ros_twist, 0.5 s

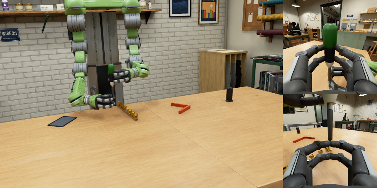R 551 -96 862, 64 76 0, 76 -64 0, 0, tips 19 -6 130, 18 7 130, -18 5 130, -18 -5 130. L 549 -96 1001, 47 -88 0, -88 -47 0, 22, tips 19 18 145, 18 -20 145, -18 -19 146, -18 19 146. Base. Camera 1858 -417 1242, -91 34 -25, 36 93 -5

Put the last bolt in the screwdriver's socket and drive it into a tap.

right_twist: {linear: {x: -0.001, y: -0.001, z: -0.007}, angular: {x: 0.00, y: 0.00, z: 0.00}}
right_gripper: {position: 0.000}
right_thumb: {thumb_x: 0.000, thumb_y: 0.000, thumb_z: 0.000}
right_index: {index_x: 0.000, index_y: 0.000, index_z: 0.000}
right_middle: {middle_x: 0.000, middle_y: 0.000, middle_z: 0.000}
right_ring: {ring_x: 0.000, ring_y: 0.000, ring_z: 0.000}
left_twist: {linear: {x: 0.000, y: 0.000, z: 0.000}, angular: {x: 0.00, y: 0.00, z: 0.00}}
left_gripper: {position: 0.007}
left_thumb: {thumb_x: 0.000, thumb_y: 0.000, thumb_z: 0.000}
left_index: {index_x: 0.000, index_y: 0.000, index_z: 0.000}
left_middle: {middle_x: 0.000, middle_y: 0.000, middle_z: 0.000}
left_ring: {ring_x: 0.002, ring_y: 0.000, ring_z: -0.002}
cmd_vel: {linear: {x: 0.000, y: 0.000}, angular: {z: 0.000}}
